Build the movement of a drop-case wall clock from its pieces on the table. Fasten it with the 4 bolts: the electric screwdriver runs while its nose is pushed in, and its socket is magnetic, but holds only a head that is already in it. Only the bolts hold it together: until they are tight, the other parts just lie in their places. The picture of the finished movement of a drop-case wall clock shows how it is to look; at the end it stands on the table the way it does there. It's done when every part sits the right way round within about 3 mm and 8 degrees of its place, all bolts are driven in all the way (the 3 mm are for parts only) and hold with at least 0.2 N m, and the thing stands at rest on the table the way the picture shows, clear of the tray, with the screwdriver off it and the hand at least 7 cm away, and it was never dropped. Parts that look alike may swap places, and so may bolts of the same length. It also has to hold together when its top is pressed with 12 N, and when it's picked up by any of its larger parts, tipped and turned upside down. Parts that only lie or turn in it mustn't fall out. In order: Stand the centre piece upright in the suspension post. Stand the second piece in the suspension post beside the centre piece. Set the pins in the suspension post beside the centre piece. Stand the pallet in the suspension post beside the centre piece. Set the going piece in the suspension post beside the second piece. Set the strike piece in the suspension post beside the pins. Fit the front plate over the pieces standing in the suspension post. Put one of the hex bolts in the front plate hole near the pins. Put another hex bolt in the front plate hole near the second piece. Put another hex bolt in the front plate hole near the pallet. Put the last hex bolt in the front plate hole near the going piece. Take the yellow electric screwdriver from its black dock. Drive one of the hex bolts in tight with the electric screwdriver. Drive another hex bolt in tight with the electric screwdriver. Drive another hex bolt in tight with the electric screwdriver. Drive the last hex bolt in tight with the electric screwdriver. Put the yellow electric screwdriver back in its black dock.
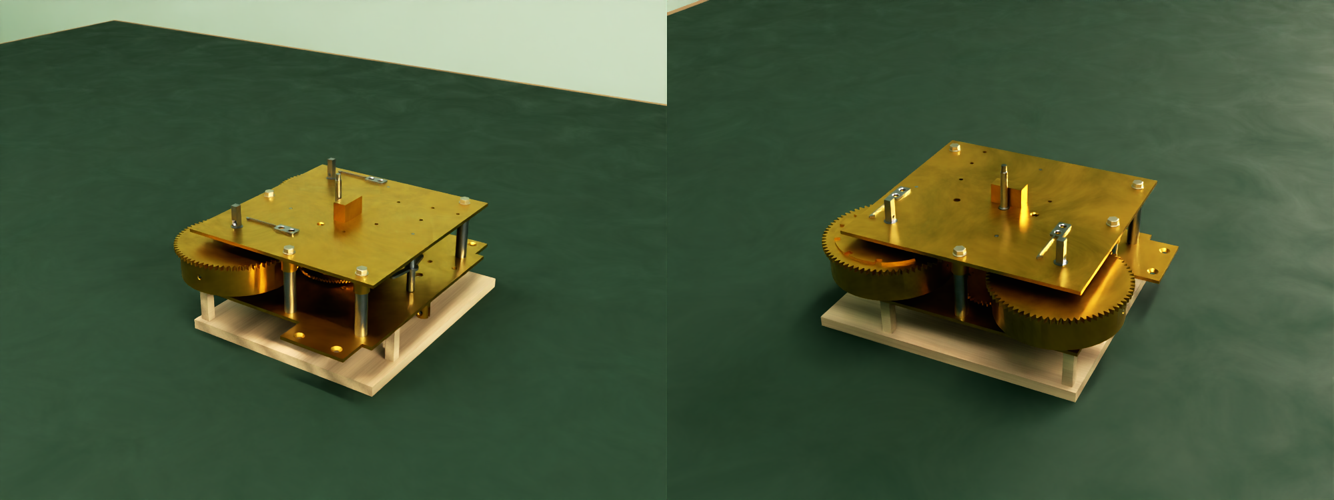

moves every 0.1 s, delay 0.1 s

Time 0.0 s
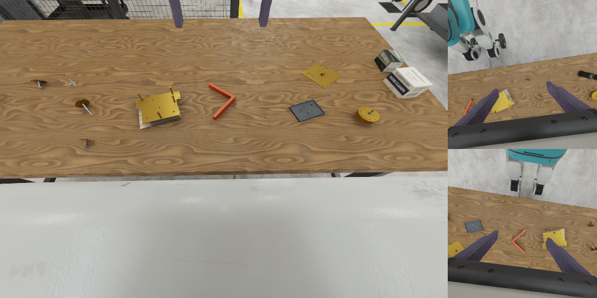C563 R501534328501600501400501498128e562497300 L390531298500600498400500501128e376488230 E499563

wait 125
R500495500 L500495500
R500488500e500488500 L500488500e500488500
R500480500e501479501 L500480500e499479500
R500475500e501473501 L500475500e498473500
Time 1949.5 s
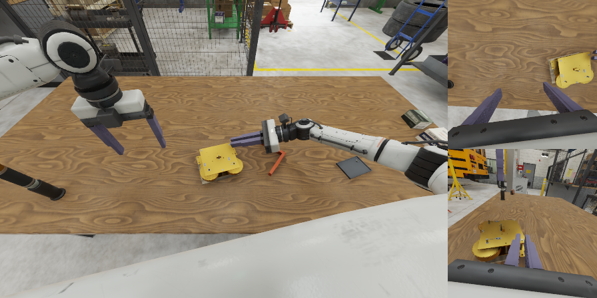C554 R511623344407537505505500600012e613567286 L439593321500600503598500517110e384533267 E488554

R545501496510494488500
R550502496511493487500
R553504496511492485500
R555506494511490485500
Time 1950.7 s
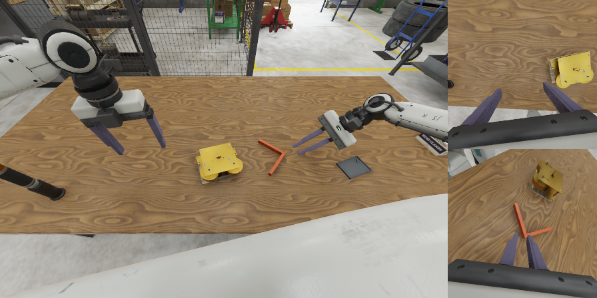C554 R581628338446584501452469582024e631545270 L439593321500600503598500517110e384533267 E488554

R555505492506486485500
R555504494505485485500
R556503496504486485500
R557503497503486486500
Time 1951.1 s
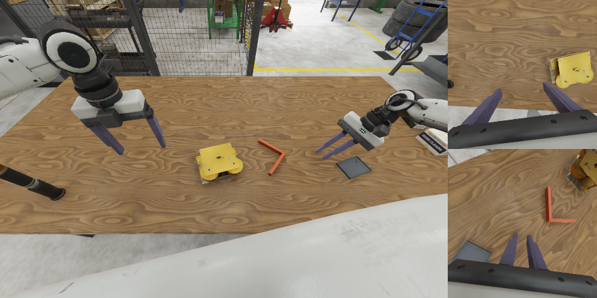C554 R606630335466594499429476566024e632542267 L439593321500600503598500517110e384533267 E488554

R558503495503485486500
R557503494502485486500
R551505495501486487500
R542508497501488489500
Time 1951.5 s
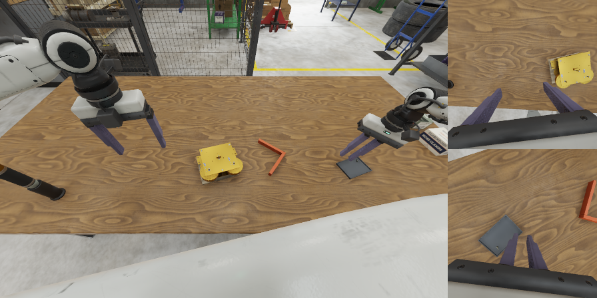C554 R632631334487599497413490548024e633541266 L439593321500600503598500517110e384533267 E488554

R531510498501491491500
R523509498500494493500
R514508499500497496500
R506508500500499498500
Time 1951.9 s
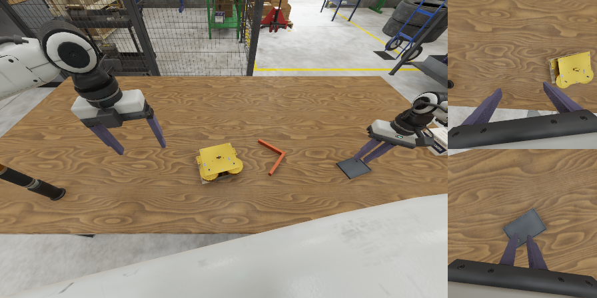C554 R644634333498600497407500537024e632542266 L439593321500600503598500517110e384533267 E488554

R501506500
R500502500
hold
R500500500
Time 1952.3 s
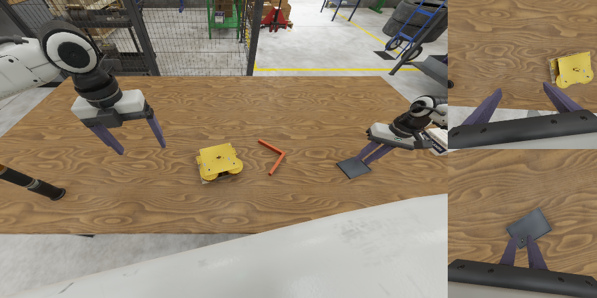C554 R645636333500600497407501536024e632542267 L439593321500600503598500517110e384533267 E488554

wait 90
R500502500
R500505500500501500487
R500508500
R499509500500501500500
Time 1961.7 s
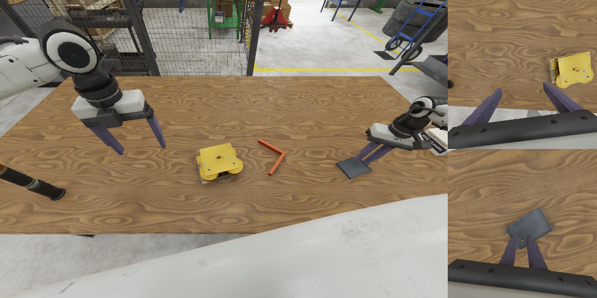C554 R645638333500600497407501537024e632543267 L439593321500600503598500517110e384533267 E488554

R498509501
R499508501
R500505501
R500503500
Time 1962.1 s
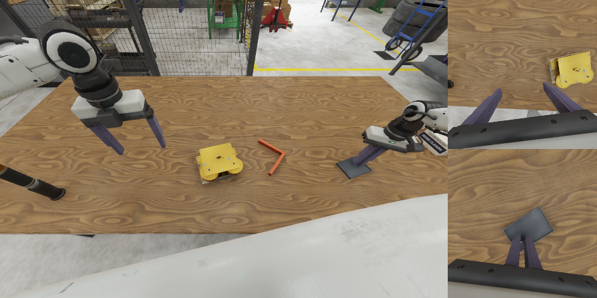C554 R645641333500600497407501538011e631545268 L439593321500600503598500517110e384533267 E488554

R500501500
hold
R500501500500500500489
hold
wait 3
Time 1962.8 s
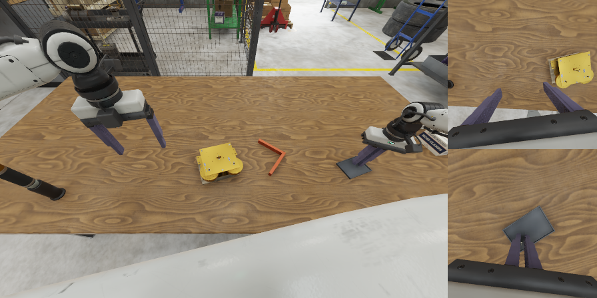C554 R645641334500600497407501538006e631545268 L439593321500600503598500517110e385533267 E488554

hold
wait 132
R500498500
R499495499
R494491500500502502500
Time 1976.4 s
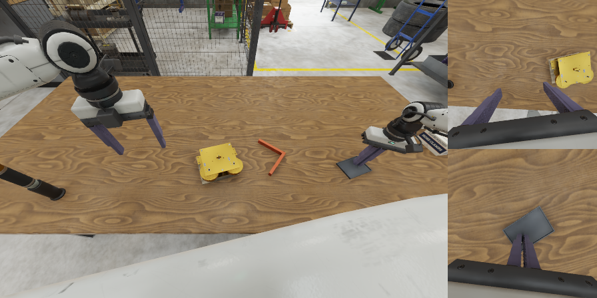C554 R644641333500600497407501538006e631544268 L439593321500600503598500517110e384533267 E488554

R488489501500504504500
R478487501499506506500
R468486501498508509500
R458488501498510512500
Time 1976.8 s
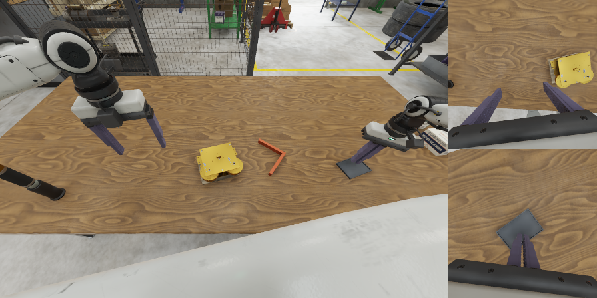C554 R635635333491599496411493546006e632543267 L439593321500600503598500517110e384533267 E488554

R449491501498512514500
R446492500497513515500
R446493499496513515500
R446494499495513516500
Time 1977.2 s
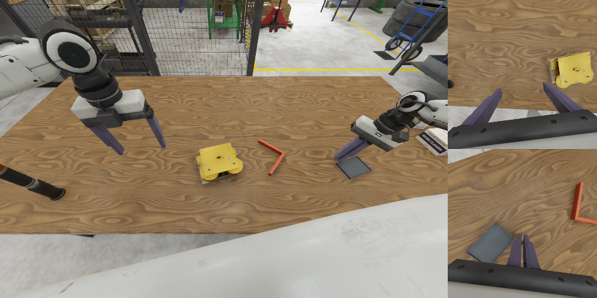C554 R612632333469595496425478562006e632542266 L439593321500600503598500517110e384533267 E488554

R445494500494513516500
R444493502493512516500
R444492503493512516500
R445491503492512515500
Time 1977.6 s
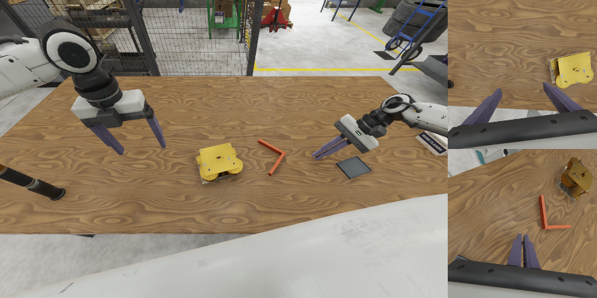C554 R588630333447585495445470578006e631545268 L439593321500600503598500517110e384533267 E488554

R445490501492511515500
R445489501491511516500
R445490501490511516500e495508508
R445492501490510515500
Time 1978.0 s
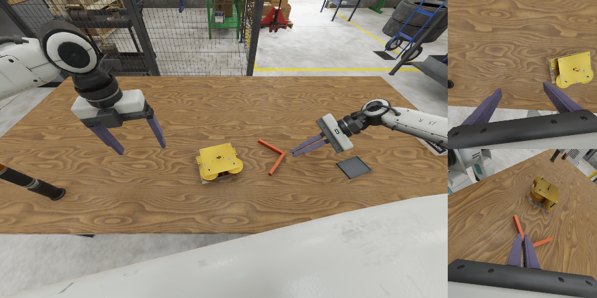C554 R563625333428569495466472590006e629549272 L439593321500600503598500517110e384533267 E488554

R445493501490509515500
R446492500489508516500
R447490499488508516500
R446489500488508515500
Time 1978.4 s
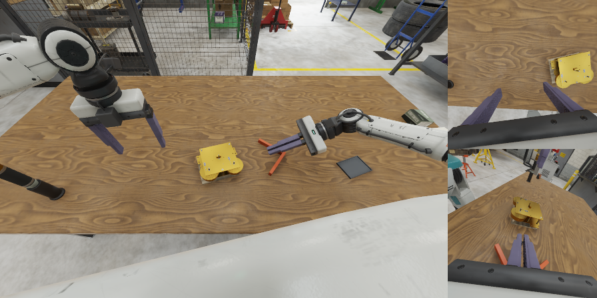C554 R538621333413550494483482597006e624556276 L439593321500600503598500517110e384533267 E488554

R446490500488507515500
R451492501489505514500
R457495502489505513500
R466498501491504510500
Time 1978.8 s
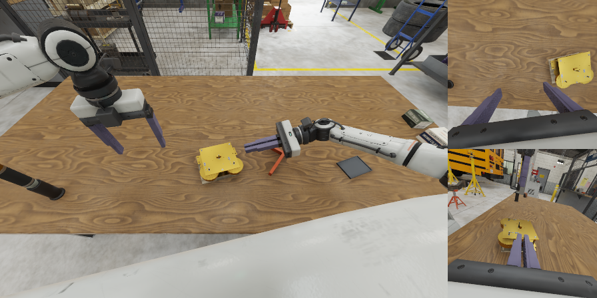C554 R516617333405529495494497600006e617567281 L439593321500600503598500517110e384533267 E488554

R474503500494503508500
R484506500496502505500
R492508500
R498506500
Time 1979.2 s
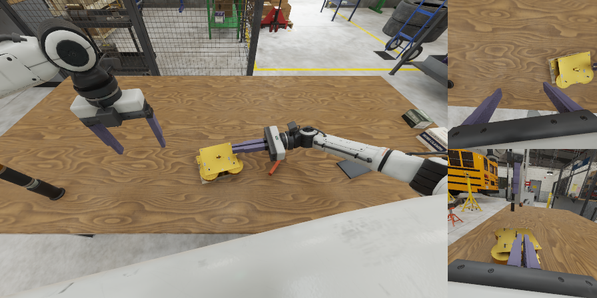C554 R508619333402521496497504600006e612573282 L439593321500600503598500517110e384533267 E488554

R500505499500500500500
R500503500
hold
hold
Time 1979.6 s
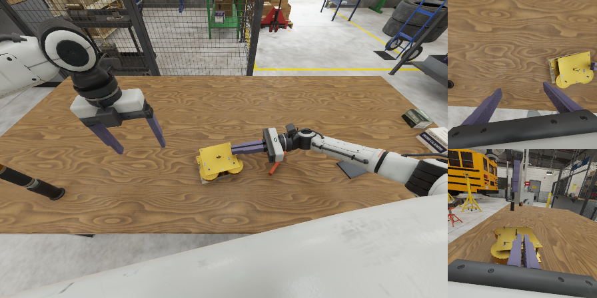C554 R508621333402521496497504600006e611574282 L439593321500600503598500517110e384533267 E488554

hold
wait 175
R501501499
R502502500501500500500
hold
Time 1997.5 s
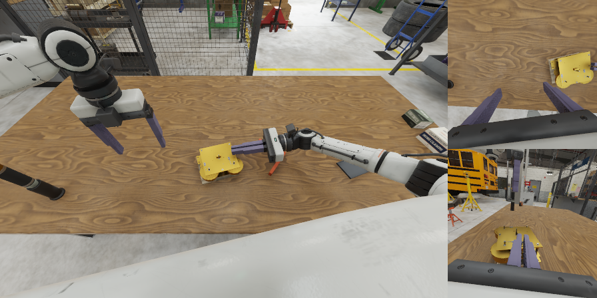C554 R508621333402521497497503600006e612574282 L439593321500600503598500517110e384533267 E488554

R500501500
R500502500500500499500
R500502500
R500502501
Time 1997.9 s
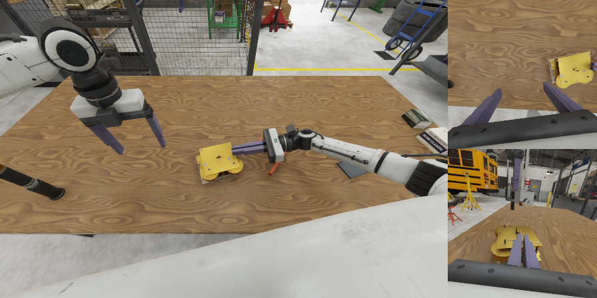C554 R508622333403522497497503600006e611574282 L439593321500600503598500517110e384533267 E488554

R500503501
R500504501
hold
R499505501
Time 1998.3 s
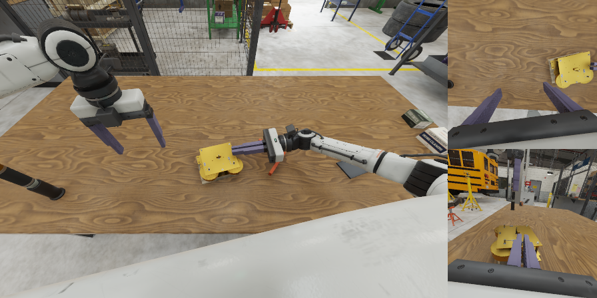C554 R508622333402521496497503600006e611574282 L439593321500600503598500517110e384533267 E488554

hold
hold
hold
hold
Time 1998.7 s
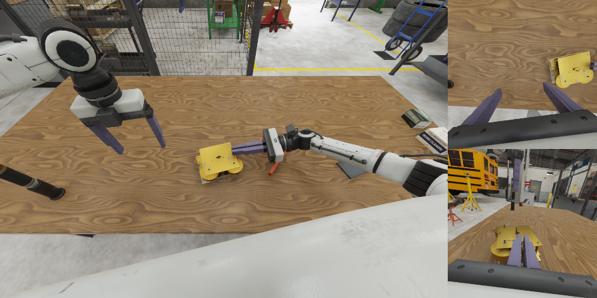C554 R508622333402521496497503600006e611574282 L439593321500600503598500517110e384533267 E488554

hold
hold
hold
hold
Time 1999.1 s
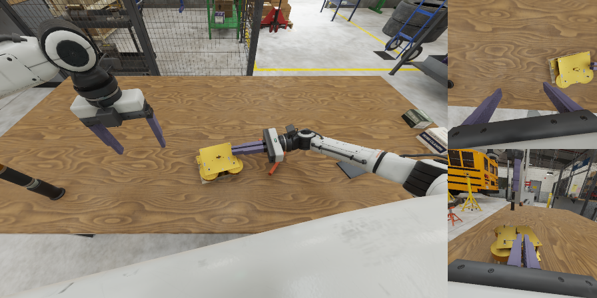C554 R508622333402521496497503600006e611574282 L439593321500600503598500517110e384533267 E488554

hold
hold
hold
hold
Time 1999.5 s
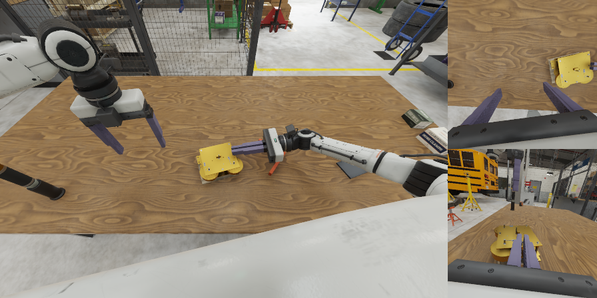C554 R508622333402521496497503600006e611574282 L439593321500600503598500517110e384533267 E488554

hold
hold
hold
hold
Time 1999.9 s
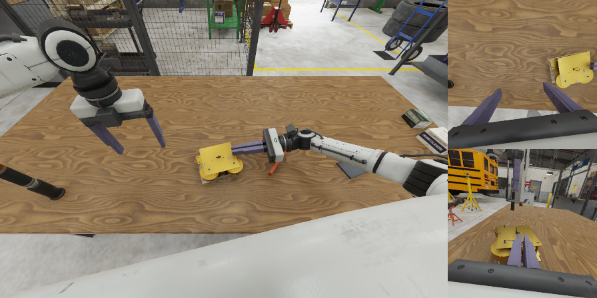C554 R508622333402521496497503600006e611574282 L439593321500600503598500517110e384533267 E488554

hold
hold
hold
hold
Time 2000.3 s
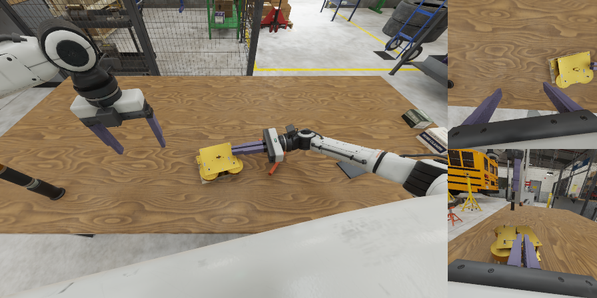C554 R508622333402521496497503600006e611574282 L439593321500600503598500517110e384533267 E488554

hold
hold
hold
hold
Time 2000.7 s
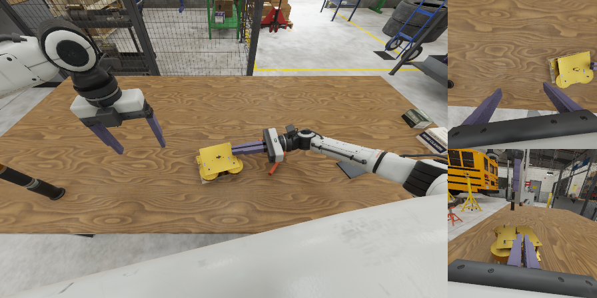C554 R508622333402521496497503600006e611574282 L439593321500600503598500517110e384533267 E488554

hold
hold
hold
hold
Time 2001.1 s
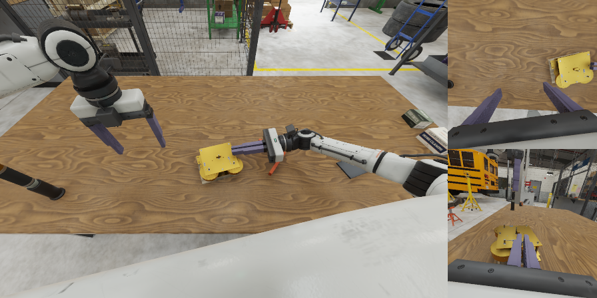C554 R508622333402521496497503600006e611574282 L439593321500600503598500517110e384533267 E488554

hold
hold
hold
hold
hold
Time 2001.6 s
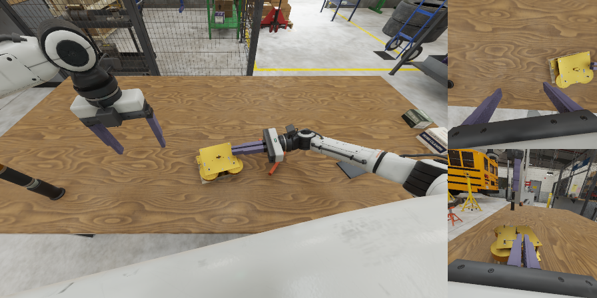C554 R508622333402521496497503600006e611574282 L439593321500600503598500517110e384533267 E488554

hold
hold
hold
hold
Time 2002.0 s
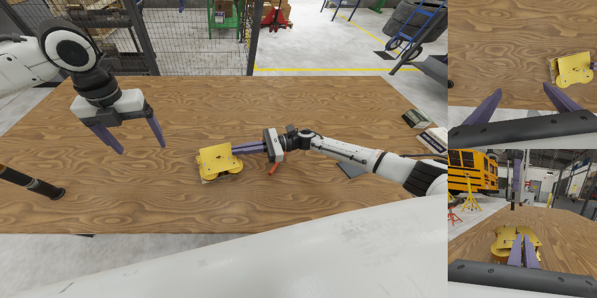C554 R508622333402521496497503600006e611574282 L439593321500600503598500517110e384533267 E488554

hold
hold
hold
hold
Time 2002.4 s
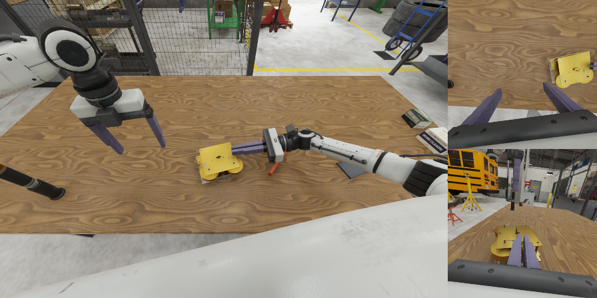C554 R508622333402521496497503600006e611574282 L439593321500600503598500517110e384533267 E488554

hold
hold
hold
hold
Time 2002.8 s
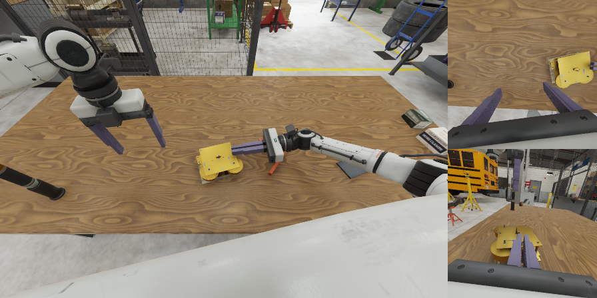C554 R508622333402521496497503600006e611574282 L439593321500600503598500517110e384533267 E488554

hold
hold
hold
hold
